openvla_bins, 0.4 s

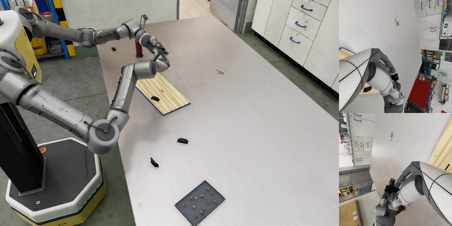R -46 -299 1232, -14 -77 63, 63 42 65, 5, tips 17 36 122, 19 65 123, 7 49 67, -11 47 60. L -32 -310 1221, 44 50 -74, -62 -43 -66, 17, tips 16 -28 122, 17 -75 123, 7 -47 75, -11 -44 67. Base. Camera 794, 0 -74 -67

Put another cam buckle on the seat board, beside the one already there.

128 128 128 128 128 128 0 128 128 128 128 128 128 128 128 128 128 128 128 123 116 141 128 128 128 42 128 128 128 128 129 128 128 128 129 128 128 130 128 128 128
